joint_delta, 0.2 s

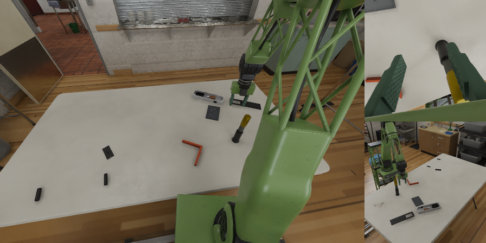R joints 9 24 124 -3 34 0, 645 -103 212, -4 -2 -100, -12 -99 2, 60. Torso joints 587. Base. Head 2 48. Camera 19 197 747, 67 2 -74, 3 -100 0

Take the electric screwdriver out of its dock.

R522464534506523453500 B500500500
